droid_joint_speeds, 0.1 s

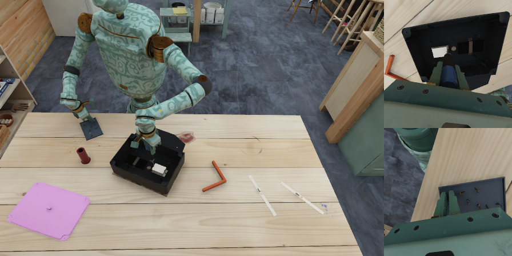R joints 36 21 -49 97 102 -132 -52, 369 -95 18, -29 14 -95, 45 89 0, 7. L joints 90 71 -88 100 118 -103 46, 463 413 188, 0 0 -100, -26 -97 0, 27. Torso joints 320. Base. Camera 946 849 1083, -59 -28 -76, -48 88 4

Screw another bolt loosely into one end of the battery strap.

[0.01, 0.03, 0.00, 0.02, 0.05, -0.01, 0.01, 1.00, 0.00, 0.01, 0.00, 0.01, 0.00, 0.00, 0.01, 1.00, 0.000, 0.000, 0.000, 0.00]
